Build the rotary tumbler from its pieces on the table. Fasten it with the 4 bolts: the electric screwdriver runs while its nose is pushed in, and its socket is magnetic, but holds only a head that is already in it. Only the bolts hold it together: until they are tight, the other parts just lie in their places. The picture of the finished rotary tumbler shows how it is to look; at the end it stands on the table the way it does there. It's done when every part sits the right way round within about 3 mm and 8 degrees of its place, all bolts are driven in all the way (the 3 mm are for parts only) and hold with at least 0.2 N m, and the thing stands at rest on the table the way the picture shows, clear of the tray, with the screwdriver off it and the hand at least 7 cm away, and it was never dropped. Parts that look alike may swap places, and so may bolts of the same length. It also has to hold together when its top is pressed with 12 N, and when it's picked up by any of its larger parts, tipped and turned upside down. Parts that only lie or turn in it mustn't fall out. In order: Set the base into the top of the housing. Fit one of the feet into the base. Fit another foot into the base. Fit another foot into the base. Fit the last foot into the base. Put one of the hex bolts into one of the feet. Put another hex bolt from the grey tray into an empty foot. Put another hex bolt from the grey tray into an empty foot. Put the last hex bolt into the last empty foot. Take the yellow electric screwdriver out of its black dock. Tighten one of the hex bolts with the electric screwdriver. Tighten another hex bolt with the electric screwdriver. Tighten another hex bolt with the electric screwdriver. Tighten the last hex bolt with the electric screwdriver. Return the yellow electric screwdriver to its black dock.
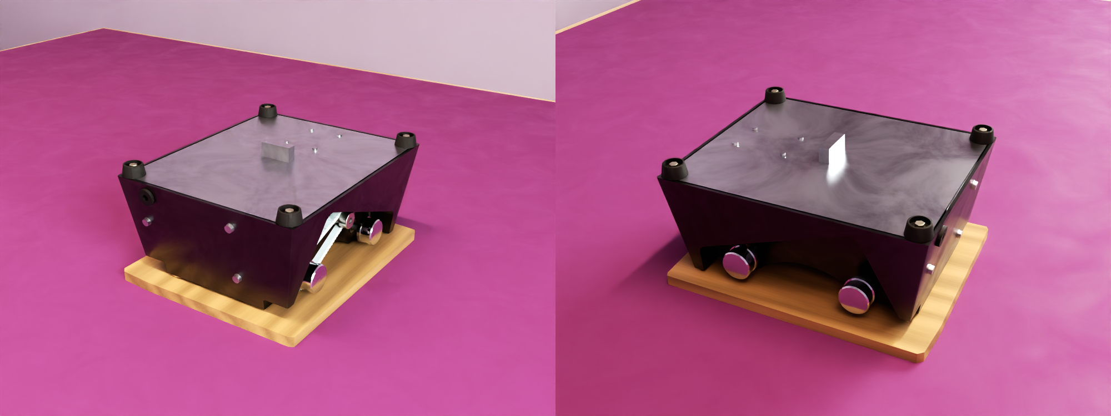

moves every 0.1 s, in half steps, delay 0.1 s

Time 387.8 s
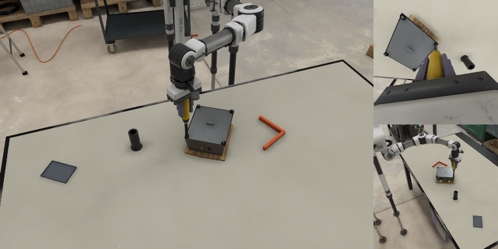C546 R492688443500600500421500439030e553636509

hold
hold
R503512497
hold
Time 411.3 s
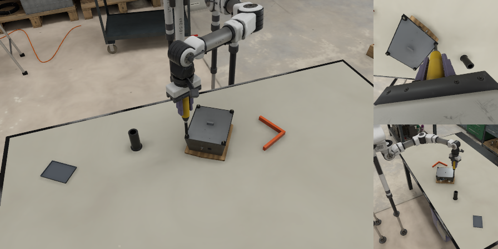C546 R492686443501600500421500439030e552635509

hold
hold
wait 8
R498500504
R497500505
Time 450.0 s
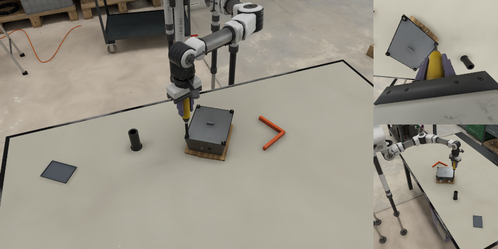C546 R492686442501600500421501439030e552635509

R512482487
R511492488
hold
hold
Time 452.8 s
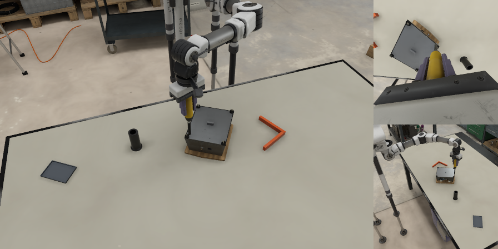C546 R495683440501600500421500439030e551634509

R481502524
hold
R497502503
R500504500
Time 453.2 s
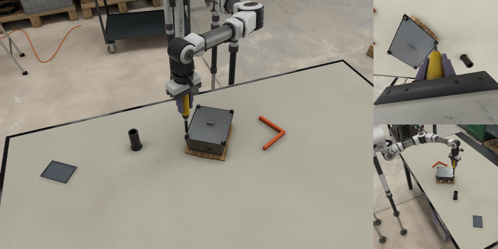C546 R492684443501600499421500439030e552633510

R500504500
hold
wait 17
R500500500
R500502500
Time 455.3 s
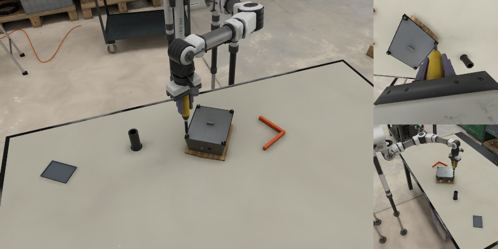C546 R492685443501600500421500439030e552634509

hold
R500502500
hold
R500502500
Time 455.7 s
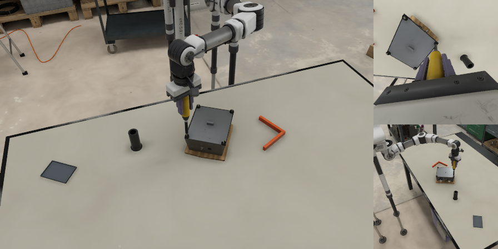C546 R492685443501600500421500439030e552634509

R500502500
R500504500
hold
R501502502
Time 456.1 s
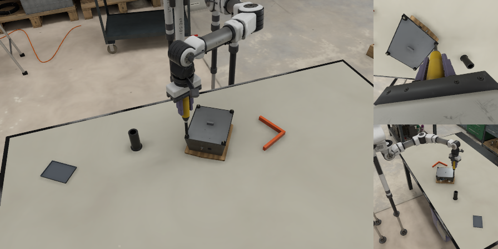C546 R492686443501600500421500439030e552635509

hold
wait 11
R500496500
R500498500
R500500500
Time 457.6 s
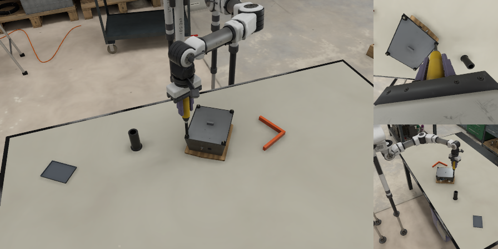C546 R492686443501600500421500439030e553635509

R500502500
R500502500
R500502500
hold
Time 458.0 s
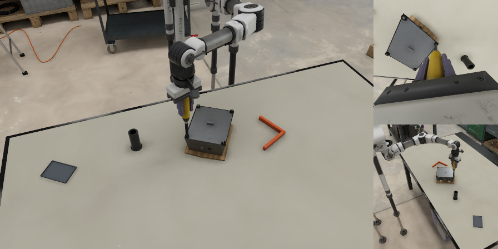C546 R492687443501600500421500439030e553635509

R500500500
hold
hold
hold
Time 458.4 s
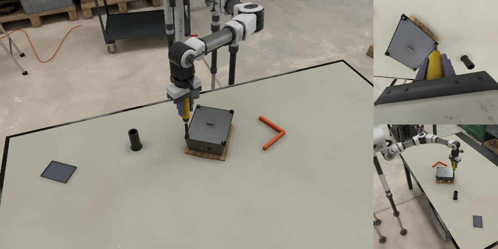C546 R492687443501600499421500439030e553635509

hold
hold
hold
hold
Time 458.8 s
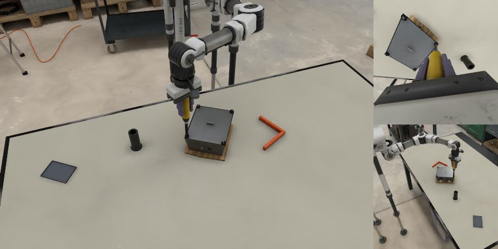C546 R492687443501600499421500439030e553635509

hold
hold
hold
hold
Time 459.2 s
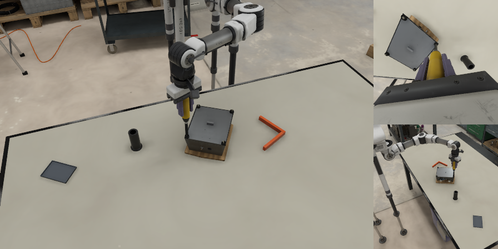C546 R492687443501600499421500439030e553635509

hold
R502500499
hold
hold
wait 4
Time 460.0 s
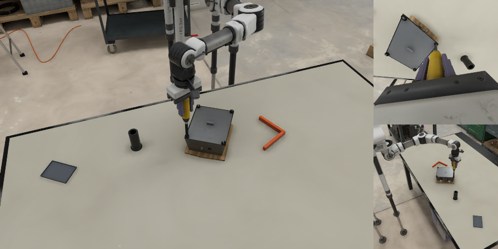C546 R492687443500600500421500439030e553635509

hold
hold
hold
hold
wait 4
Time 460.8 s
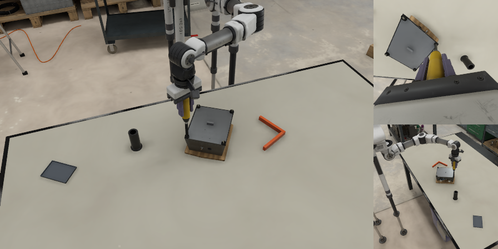C546 R492687443500600500421500439030e553635509

hold
hold
R500504500
R500510500
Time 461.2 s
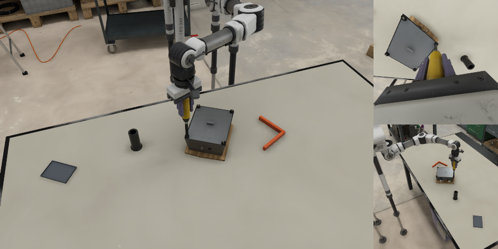C546 R492687443500600500421500439030e553635509

R500512500
hold
hold
hold
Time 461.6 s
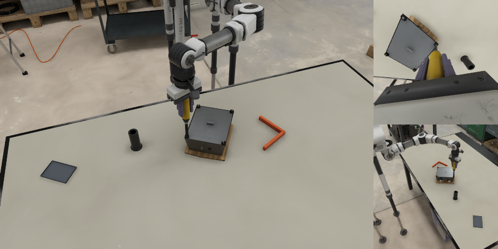C546 R492688443501600499421500439030e553636509

R502510499
hold
hold
hold
hold
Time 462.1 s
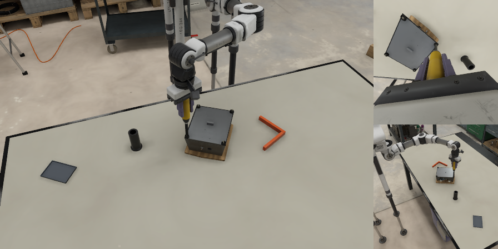C546 R492688443500600500421500439030e553636509

R500510500
hold
hold
hold
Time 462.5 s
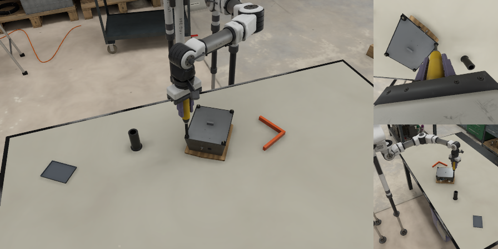C546 R492688443501600499421500439030e553636509

hold
hold
hold
hold
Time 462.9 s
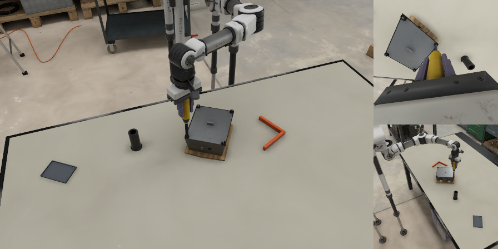C546 R492688443501600499421500439030e553636509

R502510499
hold
hold
hold
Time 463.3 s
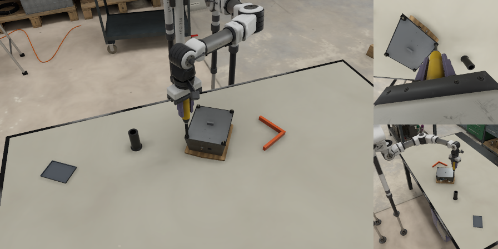C546 R492688443500600500421500439030e553636509

hold
hold
R500512500
hold
R500510500
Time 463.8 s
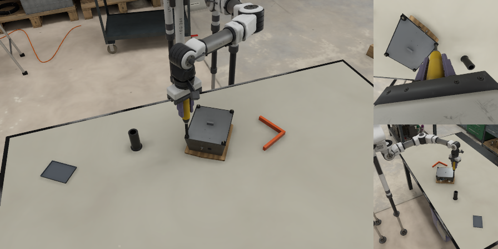C546 R492688443500600499421500439030e553636509

hold
hold
hold
hold
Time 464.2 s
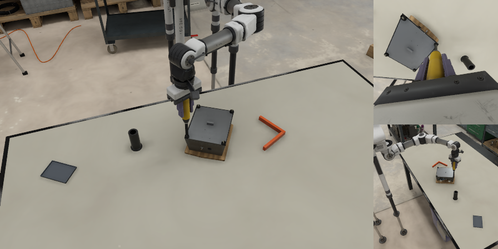C546 R492688443501600499421500439030e553636509

hold
hold
hold
hold
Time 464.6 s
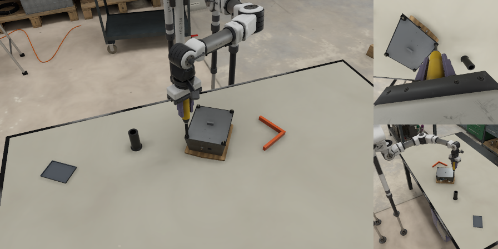C546 R492688443501600499421500439030e553636509

hold
hold
hold
hold
hold
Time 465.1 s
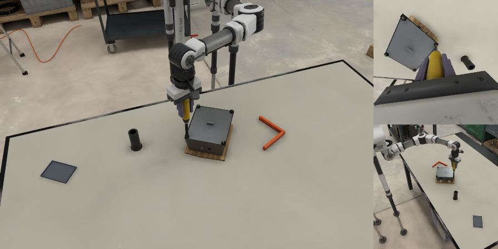C546 R492688443501600499421500439030e553636509

hold
hold
hold
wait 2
R502508499
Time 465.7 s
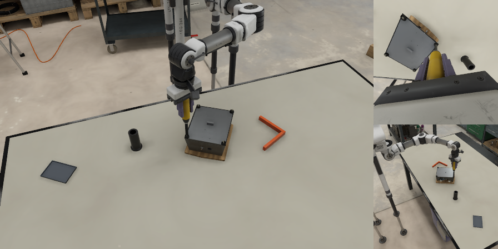C546 R492688443501600499421500439030e553636509

R500496500
R502482499
R505476496
R507472489
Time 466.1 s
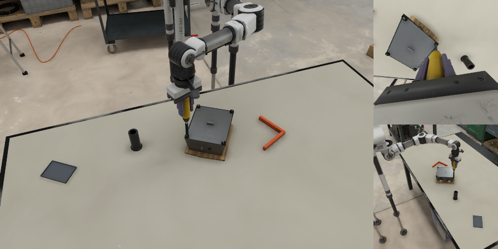C546 R492686443501600500421501439030e553635509

R508478485
R510490484501500502500
R507498489
hold
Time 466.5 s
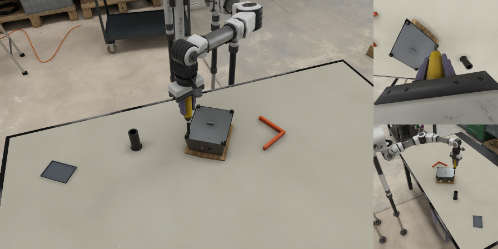C546 R494683440500600500421500439030e551634509

R500498500
hold
hold
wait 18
R495500510
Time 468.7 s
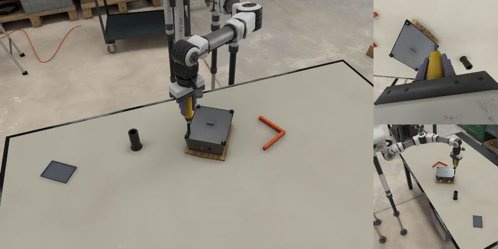C546 R494683440500600500421500439030e551634509

R487500522
R486502520
hold
R500504503
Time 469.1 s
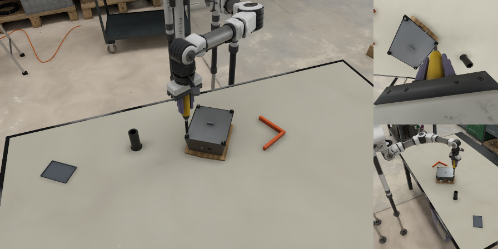C546 R492684443500600500421500439030e552634509

R500504500
R500504500
hold
hold
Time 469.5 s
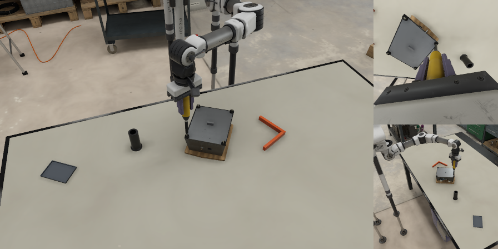C546 R492685443500600500421500439030e552634509

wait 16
R500500500
hold
hold
R500500503
R500502503
R500504500
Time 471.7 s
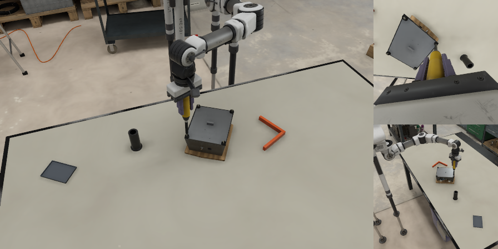C546 R492685443500600500421500439030e552634509

R502504499
R500504500
hold
hold
